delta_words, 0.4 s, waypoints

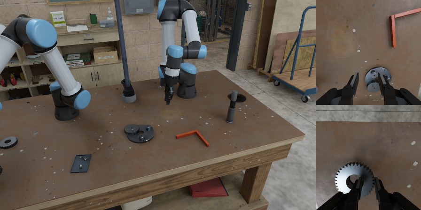R -752 744 722, 8 100 5, -30 -3 95, 27. L 45 649 1113, -15 98 -10, 13 -8 -99, 44. Camera 825, -1 52 85, 100 1 0

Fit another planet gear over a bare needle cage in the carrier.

R right 118 up 81 away 31 tipaway 12 tipright 19 close 27 L left 67 up 37 near 53 tipnear 7 ccw 14 tipleft 20
